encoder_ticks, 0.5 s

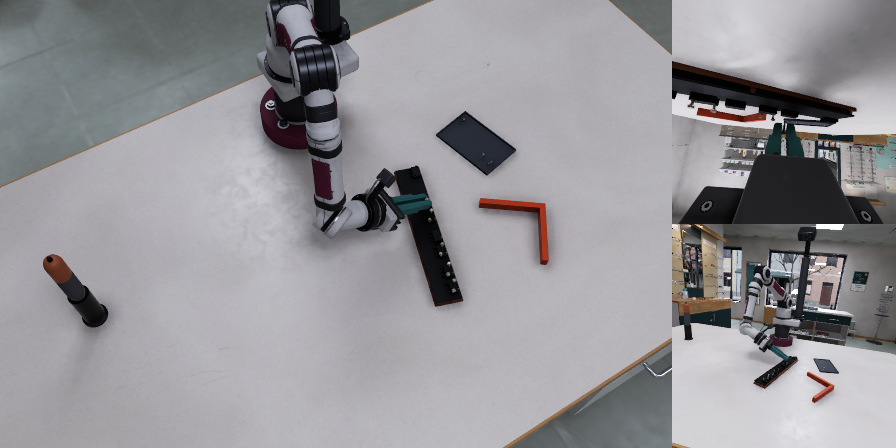R joints 18 56 108 40 78 -6, 347 93 49, -2 87 -50, -100 -3 -1, 6. Camera 888 -409 1184, -44 25 -86, 50 86 -1
2255,2686,3282,2509,2931,1974,6

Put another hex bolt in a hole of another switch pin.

2263,2701,3283,2524,2926,1954,5
